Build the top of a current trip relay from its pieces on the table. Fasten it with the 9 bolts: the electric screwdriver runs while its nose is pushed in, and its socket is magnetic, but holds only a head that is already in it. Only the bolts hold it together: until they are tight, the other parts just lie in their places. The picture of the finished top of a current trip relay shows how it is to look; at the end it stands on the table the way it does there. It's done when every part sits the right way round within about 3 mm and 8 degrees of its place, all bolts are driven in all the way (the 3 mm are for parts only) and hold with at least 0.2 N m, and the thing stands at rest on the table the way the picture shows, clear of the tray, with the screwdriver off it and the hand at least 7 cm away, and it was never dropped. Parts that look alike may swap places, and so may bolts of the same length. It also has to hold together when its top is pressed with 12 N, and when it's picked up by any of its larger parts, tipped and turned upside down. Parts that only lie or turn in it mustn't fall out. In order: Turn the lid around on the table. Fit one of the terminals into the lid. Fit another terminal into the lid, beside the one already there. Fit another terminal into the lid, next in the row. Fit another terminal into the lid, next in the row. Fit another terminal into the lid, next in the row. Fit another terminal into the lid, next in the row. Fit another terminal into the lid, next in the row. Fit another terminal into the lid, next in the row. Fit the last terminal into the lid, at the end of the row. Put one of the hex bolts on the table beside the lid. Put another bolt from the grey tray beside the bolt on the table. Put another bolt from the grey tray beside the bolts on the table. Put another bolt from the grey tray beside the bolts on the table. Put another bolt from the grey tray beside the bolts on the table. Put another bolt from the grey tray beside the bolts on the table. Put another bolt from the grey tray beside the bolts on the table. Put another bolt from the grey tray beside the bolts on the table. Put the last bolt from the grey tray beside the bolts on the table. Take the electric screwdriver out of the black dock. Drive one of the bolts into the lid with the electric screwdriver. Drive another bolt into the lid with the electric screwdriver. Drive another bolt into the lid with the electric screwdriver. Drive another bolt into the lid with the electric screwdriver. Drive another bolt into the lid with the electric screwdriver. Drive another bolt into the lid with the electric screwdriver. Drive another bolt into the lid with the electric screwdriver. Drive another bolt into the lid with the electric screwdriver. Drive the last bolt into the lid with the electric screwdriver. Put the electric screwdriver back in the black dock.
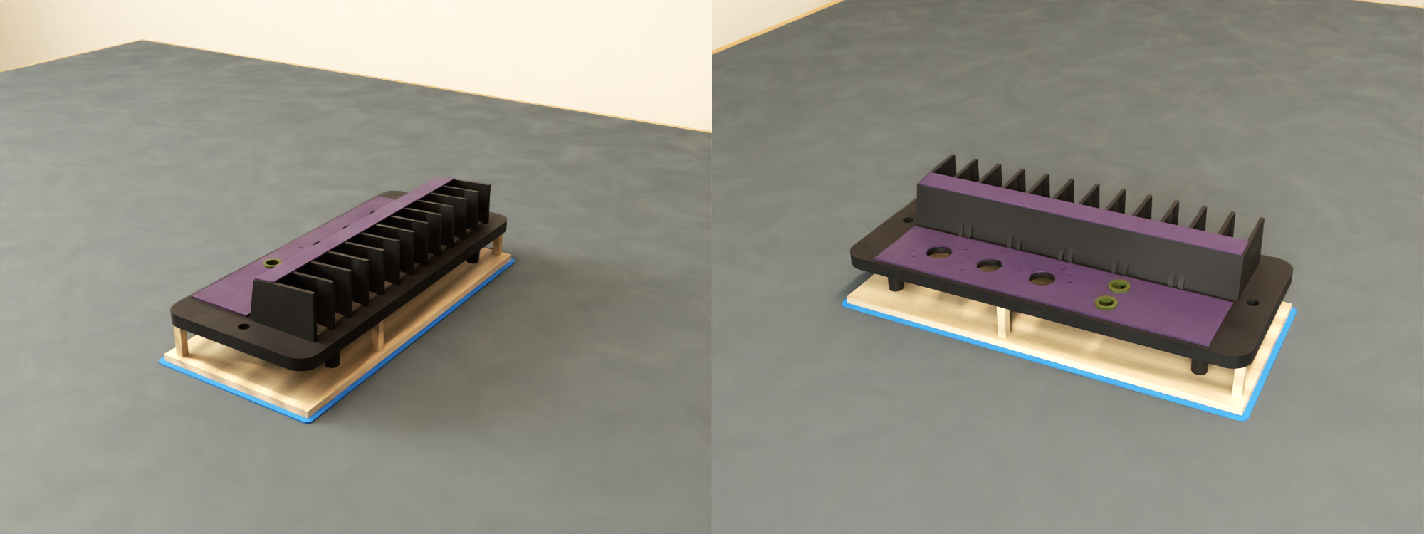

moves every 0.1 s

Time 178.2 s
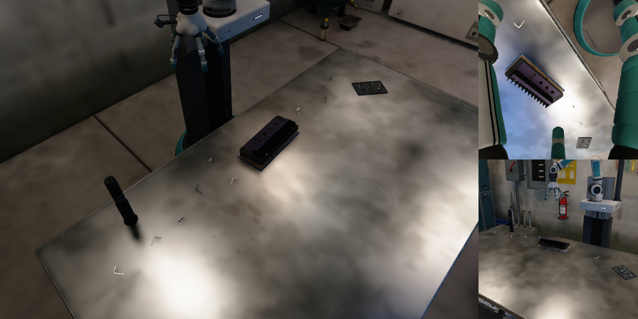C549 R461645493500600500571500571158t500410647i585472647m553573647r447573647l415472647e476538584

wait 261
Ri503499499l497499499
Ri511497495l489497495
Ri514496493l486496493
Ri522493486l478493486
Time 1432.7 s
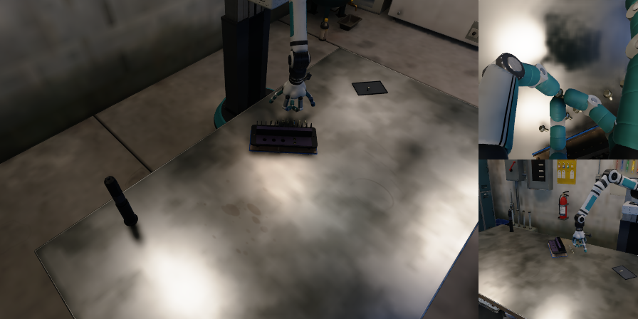C549 R557734528500600503488503401010t500488630i595469642m509511631r491511631l405469642e547592589

R451498484500497500500
R452499484
R457502486500498501500
R464504488
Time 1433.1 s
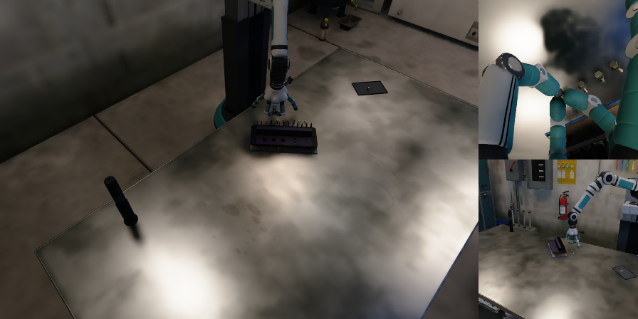C549 R537734520501600504491504400010t500488630i595469642m509511631r491511631l405469642e536597587

R475507490500499500500
R485509491
R493509494
R498506497
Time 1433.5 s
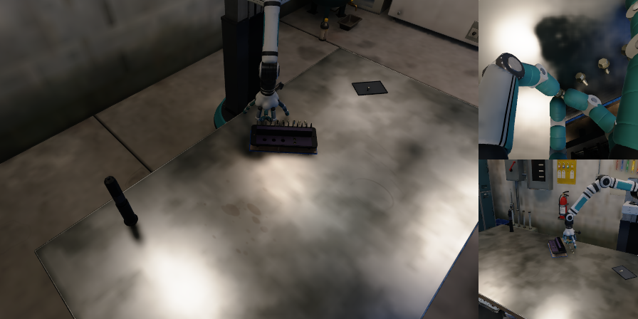C549 R527738515501600504492504400010t500488630i595469642m509511631r491511631l405469642e531603585

R500502499
hold
Rr501499500
hold
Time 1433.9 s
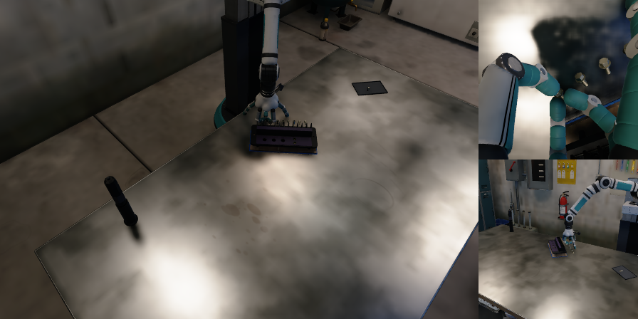C549 R527739514500600504492504400010t500488630i595469642m509511631r491511631l405469642e531604585

Rl501500500
R501500501m499499500
R501502500t500500501i501500500m499500500r501500500l499500499
R501504500i503500499l497499498
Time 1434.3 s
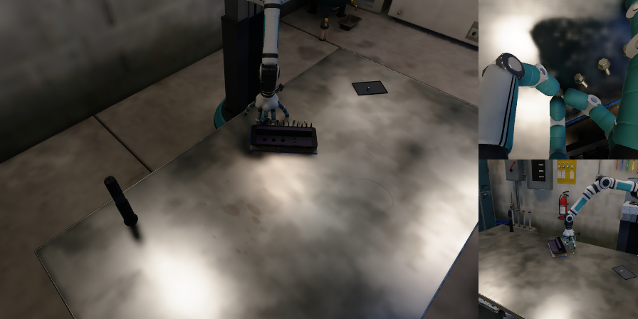C549 R528739514500600504492504400010t500488630i595469642m509511631r492510631l406469642e532605584

R500504501i504499498m499500500l496499498
R500503501i504499498l496499498
R500503501i504499497l496499498
R500504501l496499498
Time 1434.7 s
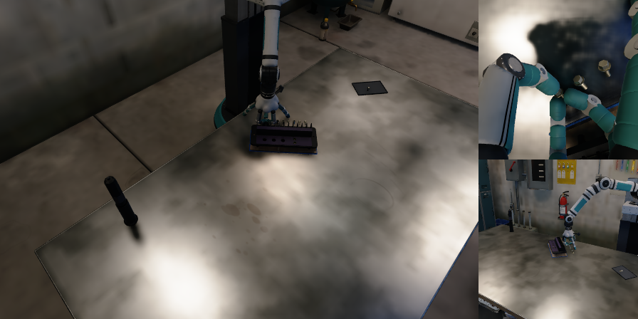C549 R528740514500600504492504400010t500488631i599467640m509511631r492511631l402468640e532606584

Rr501500500l496499498
R500503502499499500500t500498500i505499497m500501500r500501500l495499497
Rt500496501i508498495m501503501r499503501l492498494
Rt500494501i508498494m502504501r498504501
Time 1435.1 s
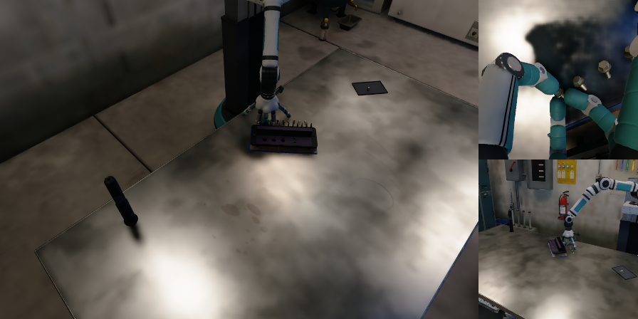C549 R528741514500600504493504400012t500486631i604466637m509512632r491511632l397466637e532607584

Rt500495501i508498493r498504501l493499495
Ri508498493l494499495
Rr498502501l495499495
Ri503499497m501502501
